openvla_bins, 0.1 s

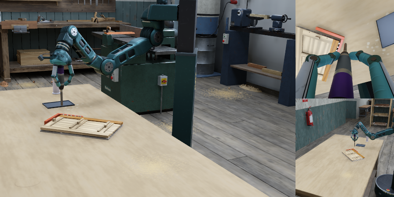R -409 -73 1880, -3 96 26, 42 -23 88, 23, tips 0 -21 151, 17 10 151, -16 9 150. Base. Camera 593, 3 -97 -26

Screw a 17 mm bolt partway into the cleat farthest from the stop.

132 130 124 127 126 128 14 128 128 128 128 128 128 128 128 128 128 128 128
